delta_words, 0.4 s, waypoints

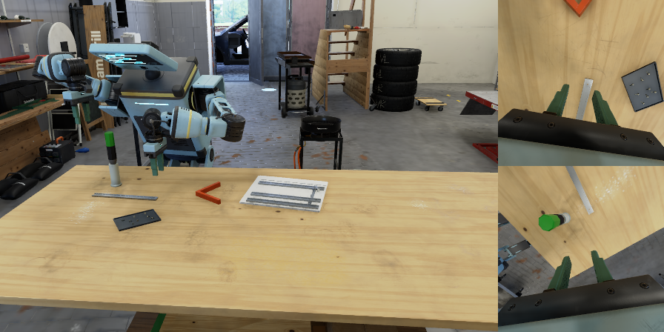R -680 384 1590, 0 100 0, -45 0 -89, 38. L -368 565 1479, 1 100 0, -21 0 -98, 44. Base. Camera 681, -1 35 94, 100 2 0

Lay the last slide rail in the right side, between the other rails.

R right 0 L left 68 down 13 near 12 ccw 1 B500500500
